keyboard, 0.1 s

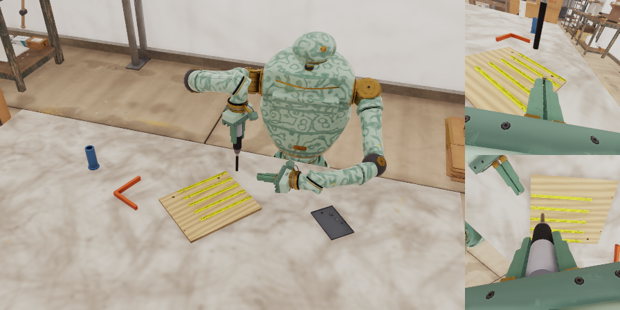R 18 943 1312, 0 100 0, -64 0 -77, 30. L 106 1115 1299, -90 21 38, 39 1 92, 2. Base. Camera 1240, 0 61 79, 100 0 0

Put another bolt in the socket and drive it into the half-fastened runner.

R> d17 r6 s1 x10 L> x2
